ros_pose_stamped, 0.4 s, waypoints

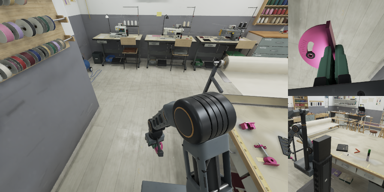R 369 147 837, -3 1 -100, -46 89 3, 3. Base. Camera 24 174 1502, 76 7 -64, 9 -100 0
pose: {position: {x: 0.3686, y: 0.1472, z: 0.8371}, orientation: {x: 0.238, y: -0.971, z: -0.011, w: 0.015}}
gripper: {position: 0.0033}
base: {forward: 0.0000, left: 0.0000, turn_left: 0.000}

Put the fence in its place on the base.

pose: {position: {x: 0.3711, y: 0.1414, z: 0.8371}, orientation: {x: 0.229, y: -0.973, z: -0.011, w: 0.014}}
gripper: {position: 0.0000}
base: {forward: 0.0027, left: 0.0000, turn_left: -0.012}
